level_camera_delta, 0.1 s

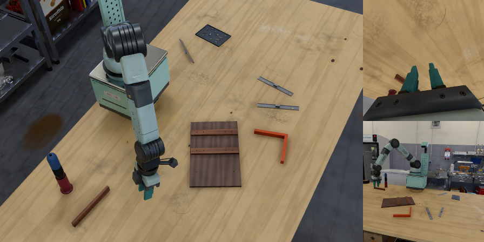R -208 1353 820, -17 98 -10, 48 0 -88, 30. Camera 1465, -5 77 64, 100 6 0

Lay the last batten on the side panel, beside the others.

R454502483499540504500
